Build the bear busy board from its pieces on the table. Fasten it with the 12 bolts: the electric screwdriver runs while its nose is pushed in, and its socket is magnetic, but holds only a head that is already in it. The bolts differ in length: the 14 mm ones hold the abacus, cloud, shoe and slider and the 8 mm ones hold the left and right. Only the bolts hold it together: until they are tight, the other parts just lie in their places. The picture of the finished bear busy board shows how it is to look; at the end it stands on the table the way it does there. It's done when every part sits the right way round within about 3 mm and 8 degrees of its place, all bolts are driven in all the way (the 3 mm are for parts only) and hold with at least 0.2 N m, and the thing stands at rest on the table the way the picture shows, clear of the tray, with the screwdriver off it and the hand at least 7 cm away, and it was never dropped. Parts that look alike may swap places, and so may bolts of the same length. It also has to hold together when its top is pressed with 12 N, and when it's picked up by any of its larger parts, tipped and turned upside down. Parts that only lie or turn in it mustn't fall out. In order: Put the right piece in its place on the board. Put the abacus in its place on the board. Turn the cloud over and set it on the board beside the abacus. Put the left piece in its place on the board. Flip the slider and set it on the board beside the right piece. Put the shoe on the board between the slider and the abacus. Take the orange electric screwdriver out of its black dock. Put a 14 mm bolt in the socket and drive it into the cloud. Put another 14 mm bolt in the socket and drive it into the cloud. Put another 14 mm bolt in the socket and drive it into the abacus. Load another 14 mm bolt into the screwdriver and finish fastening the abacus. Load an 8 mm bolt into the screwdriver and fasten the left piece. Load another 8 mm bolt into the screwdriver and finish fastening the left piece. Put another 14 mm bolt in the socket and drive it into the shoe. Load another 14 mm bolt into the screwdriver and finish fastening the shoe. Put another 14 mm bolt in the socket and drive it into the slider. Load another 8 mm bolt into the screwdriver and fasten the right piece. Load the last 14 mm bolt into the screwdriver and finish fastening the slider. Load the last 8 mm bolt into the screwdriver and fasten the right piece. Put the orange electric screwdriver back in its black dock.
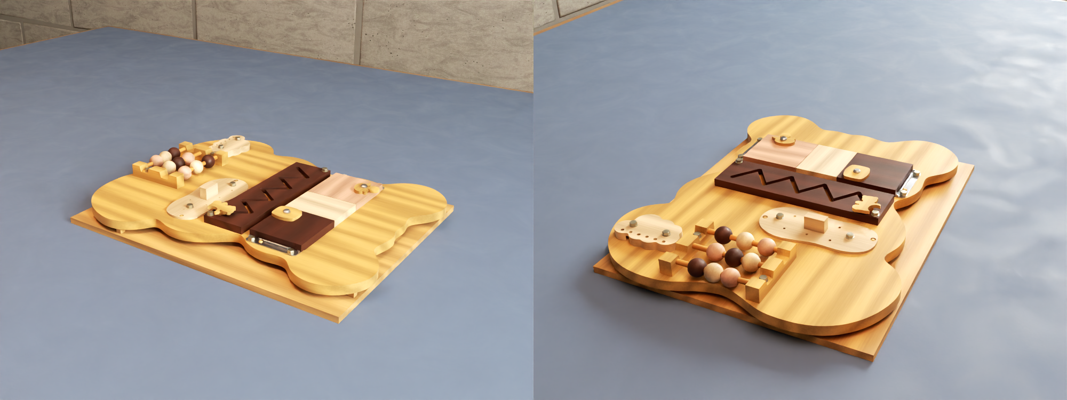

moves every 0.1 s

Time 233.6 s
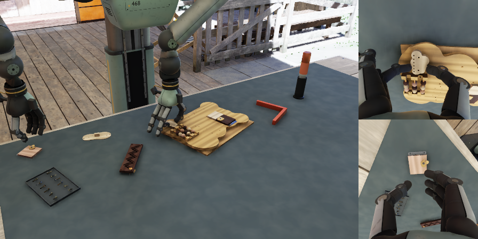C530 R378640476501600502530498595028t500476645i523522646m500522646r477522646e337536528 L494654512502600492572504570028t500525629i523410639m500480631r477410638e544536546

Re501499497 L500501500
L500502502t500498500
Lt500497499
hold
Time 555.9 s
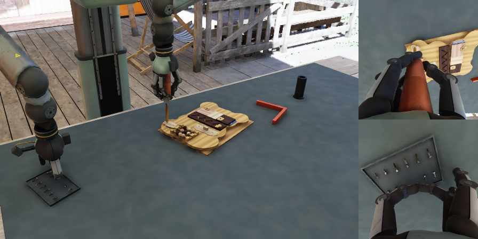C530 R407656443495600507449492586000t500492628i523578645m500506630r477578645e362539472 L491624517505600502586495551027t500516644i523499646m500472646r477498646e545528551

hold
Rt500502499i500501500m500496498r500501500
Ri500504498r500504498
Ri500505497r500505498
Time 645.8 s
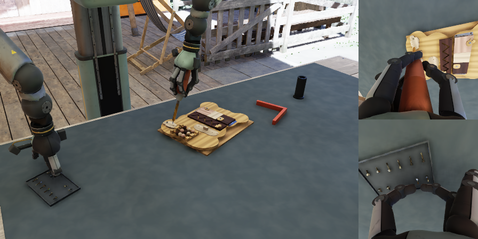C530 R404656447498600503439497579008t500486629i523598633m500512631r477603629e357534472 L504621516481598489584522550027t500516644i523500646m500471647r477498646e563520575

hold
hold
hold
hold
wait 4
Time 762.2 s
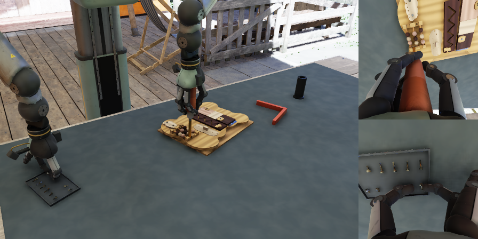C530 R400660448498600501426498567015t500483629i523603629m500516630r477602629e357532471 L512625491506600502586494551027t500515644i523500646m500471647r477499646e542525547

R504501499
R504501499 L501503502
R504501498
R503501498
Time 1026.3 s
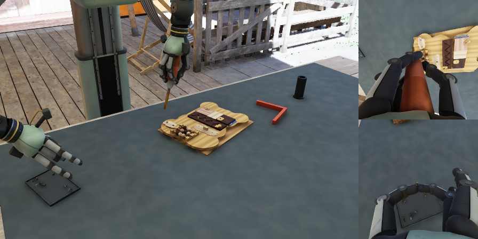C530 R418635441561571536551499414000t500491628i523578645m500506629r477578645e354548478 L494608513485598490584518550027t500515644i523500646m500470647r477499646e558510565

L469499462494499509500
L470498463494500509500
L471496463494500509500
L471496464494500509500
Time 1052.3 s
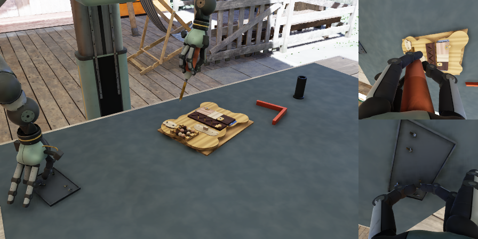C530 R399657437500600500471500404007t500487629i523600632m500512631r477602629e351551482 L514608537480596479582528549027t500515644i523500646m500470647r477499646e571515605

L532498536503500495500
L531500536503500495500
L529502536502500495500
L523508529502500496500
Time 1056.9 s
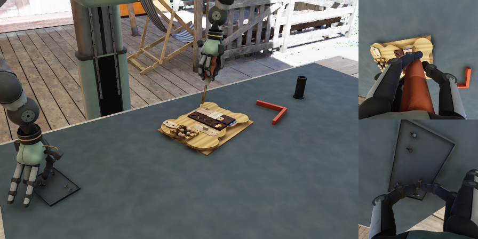C530 R400657437500600500471500404007t500487629i523600632m500512631r477602629e351551481 L532623556489598483585518550027t500515644i523500646m500470647r477499645e570517626

hold
hold
hold
hold
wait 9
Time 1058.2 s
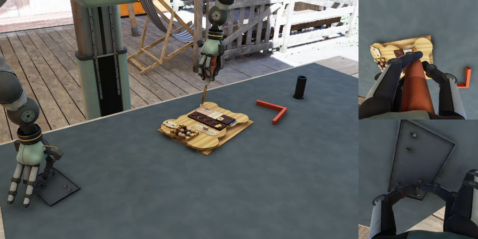C530 R400657437500600500471500404007t500487629i523600632m500512631r477602629e351551481 L532623556489598483585518550027t500515644i523500646m500470647r477499645e570517626

hold
hold
hold
hold
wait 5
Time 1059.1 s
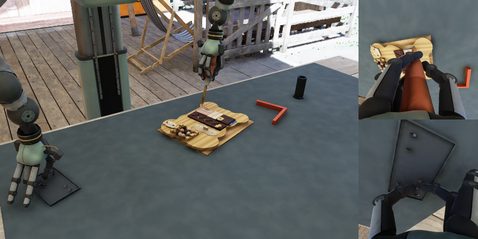C530 R400657437500600500471500404007t500487629i523600632m500512631r477602629e351551481 L532623556489598483585518550027t500515644i523500646m500470647r477499645e570517626

hold
hold
hold
hold
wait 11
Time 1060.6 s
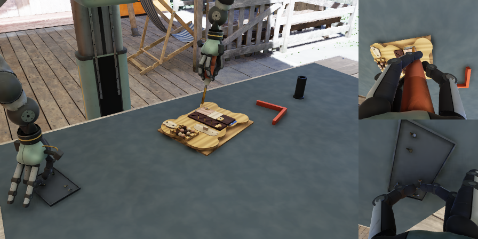C530 R400657437500600500471500404007t500487629i523600632m500512631r477602629e351551481 L532623556489598483585518550027t500515644i523500646m500470647r477499645e570517626

hold
hold
hold
hold
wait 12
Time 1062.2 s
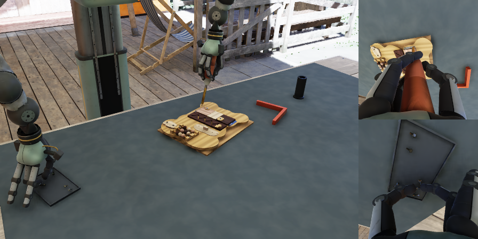C530 R400657437500600500471500404007t500487629i523600632m500512631r477602629e351551481 L532623556489598483585518550027t500515644i523500646m500470647r477499645e570517626

hold
hold
hold
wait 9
L499500500
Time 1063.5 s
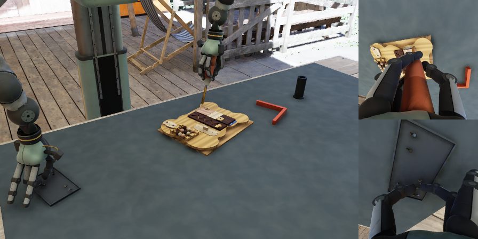C530 R400657437500600500471500404007t500487629i523600632m500512631r477602629e351551481 L532623556489598483585518550027t500515644i523500646m500470647r477499645e570517626

L499503498
L500504498501500500500
L500502499
L500501501
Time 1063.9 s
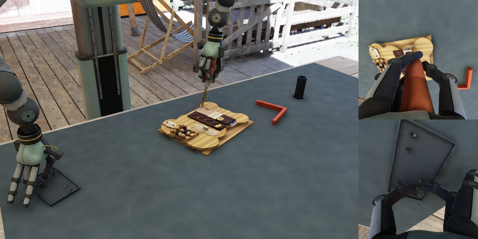C530 R400657437500600500471500404007t500487629i523600632m500512631r477602629e351551481 L532625555489598485585517550027t500515644i523500646m500470647r477499645e571518624

hold
L500500502
L501500501
hold
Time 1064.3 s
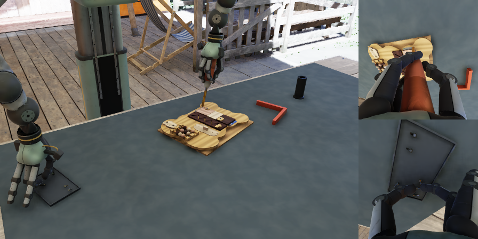C530 R400657437500600500471500404007t500487629i523600632m500512631r477602629e351551481 L533626555489598484585517550027t500515644i523500646m500470647r477499645e571518624

L499498500501500499500
L498498499502500498500
L496497497504500497500
L495497496505500495500
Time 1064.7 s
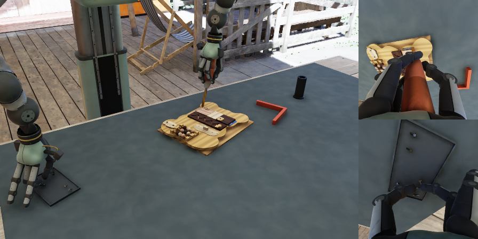C530 R400657437500600500471500404007t500487629i523600632m500512631r477602629e351551481 L532626555492599487585514551027t500515644i523500646m500470647r477499645e571518620

L493496495506500494500
L492497494507500493500
L492498492507500493500
L492498492507500493500
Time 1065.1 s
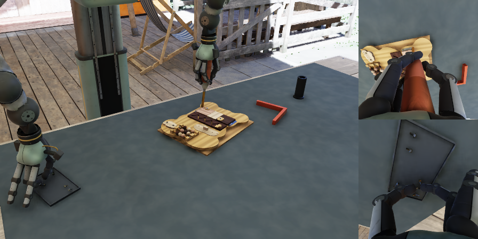C530 R400657437500600500471500404007t500487629i523600632m500512631r477602629e351551481 L529625552501600497586501552027t500515644i523500646m500470647r477499645e571518603

L491497493507500493500
L493497495506500495500
L497497498
hold
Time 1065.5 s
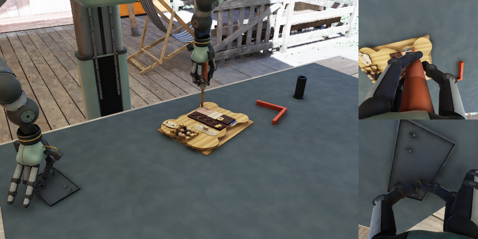C530 R399657437500600500471500404007t500487629i523600632m500512631r477602629e350551481 L527625549508600505585490551027t500515644i523500646m500470647r477499645e568518589

hold
hold
L499499501
hold
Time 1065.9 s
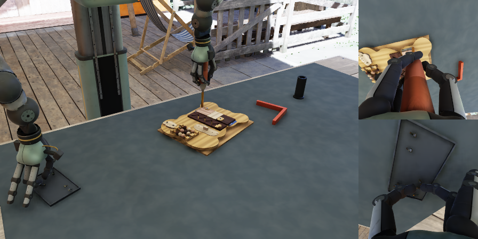C530 R399657437500600500471500404007t500487629i523600632m500512631r477602629e350551481 L527625549508600504585491551027t500515644i523500646m500470647r477499645e568518589

hold
hold
hold
hold
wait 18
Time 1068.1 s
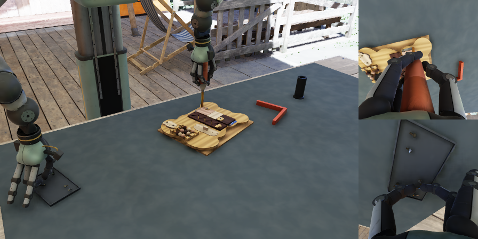C530 R400657437500600500471500404007t500487629i523600632m500512631r477602629e350551481 L527625549508600505585490551027t500515644i523500646m500470647r477499645e568518589

hold
hold
hold
hold
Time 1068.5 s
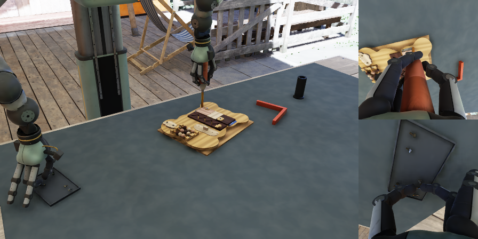C530 R400657437500600500471500404007t500487629i523600632m500512631r477602629e350551481 L526625549508600505585490551027t500515644i523500646m500470647r477499645e568518589

hold
hold
hold
hold
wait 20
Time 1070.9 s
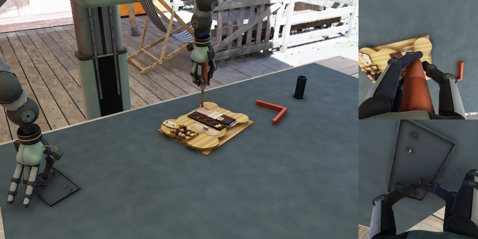C530 R400657437500600500471500404007t500487629i523600632m500512631r477602629e350551481 L526625549508600505585490551027t500515644i523500646m500470647r477499645e568518589

hold
hold
hold
hold
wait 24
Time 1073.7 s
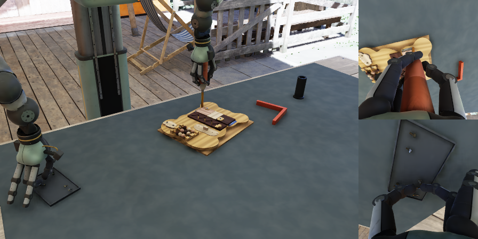C530 R400657437500600500471500404007t500487629i523600632m500512631r477602629e350551481 L526625549508600505585490551027t500515644i523500646m500470647r477499645e568518589

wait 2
L500499501
L500501501
L500503501
L499502501
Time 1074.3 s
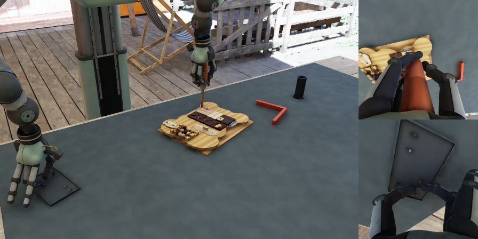C530 R399657437500600500471500404007t500487629i523600632m500512631r477602629e350551481 L527625549508600505585491551027t500515644i523500646m500470646r477499645e568519589

L499503501
L500503501r500499501
hold
L500502501
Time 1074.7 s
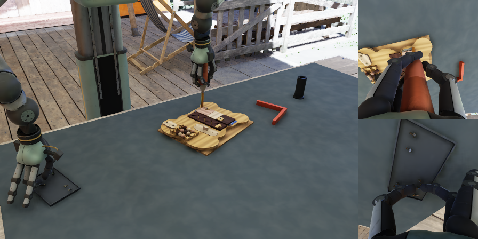C530 R399657437500600500471500404007t500487629i523600632m500512631r477602629e351551481 L526626549508600505585490551027t500515644i523500646m500470646r477499646e568519588

hold
L500503502
hold
hold
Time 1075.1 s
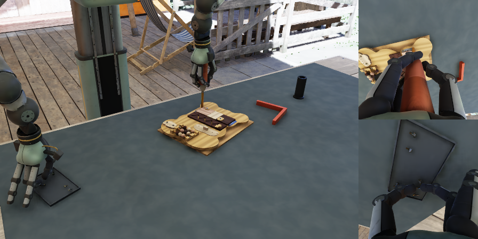C530 R399657437500600500471500404007t500487629i523600632m500512631r477602629e351551481 L526626549508600505585490551027t500515644i523500646m500470646r477499646e568519588

L500502501
hold
hold
hold
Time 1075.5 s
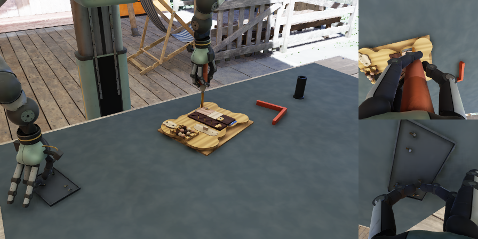C530 R399657437500600500471500404007t500487629i523600632m500512631r477602629e351551481 L527626549508600505585490551027t500515644i523500646m500470646r477499646e568519588

hold
Le500533518
hold
R500500501 L501503503
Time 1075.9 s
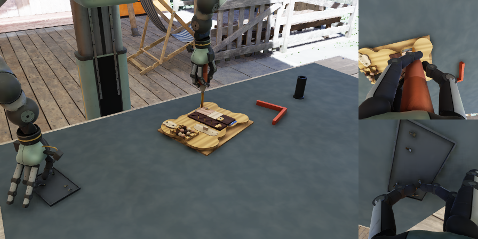C530 R399657437500600500471500404007t500487629i523600632m500512631r477602629e351551481 L527626549508600505585490551027t500515644i523500646m500470646r477499646e568527593

R499505500
R499510500500500501500
R499511500 L499503501
R500510500
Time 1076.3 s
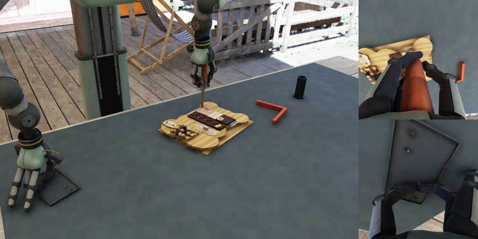C530 R399660436500600500471500404007t500487628i523600632m500511630r477602629e353553481 L526627549508600505585491551027t500515644i523500646m500470646r477499646e568527593

R500509502
hold
Rt500498502m500502502
R500507501t500500501m500499500r500499501 L500503500
